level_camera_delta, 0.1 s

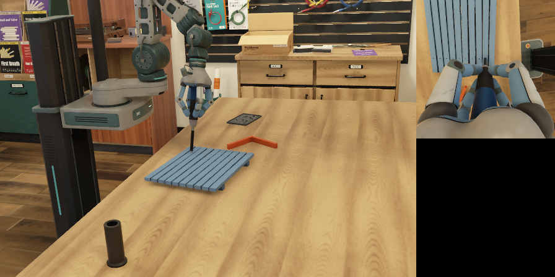R -77 480 1694, -13 95 -27, -35 21 91, 25, tips 0 -22 156, 21 0 156, 0 21 155, -22 0 155. Base. Camera 1400, -2 32 95, 100 5 0

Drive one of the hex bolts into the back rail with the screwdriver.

R499488500500500501485t499521488i471495481m494471482r533495478 B500500500
